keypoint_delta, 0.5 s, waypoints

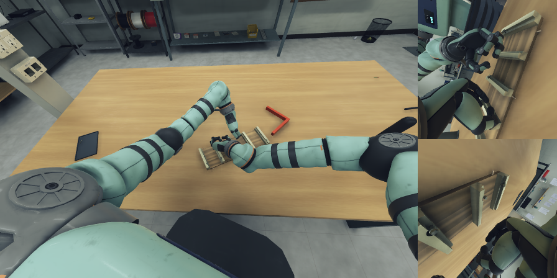R 18 514 361, 8 37 93, -97 25 -2, 4, tips 15 27 90, 15 51 92, 6 37 62. L 95 540 390, 39 92 3, -21 6 98, 4, tips 15 -28 91, 15 -52 92, 6 -37 62. Base. Head 23 48. Camera 580, -5 82 56, 100 6 0

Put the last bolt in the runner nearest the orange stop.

R498500500504499501496502501t500500500i500500500m500500500 L498500501501500495499500503t500500499i500500500m500500499 B471637560
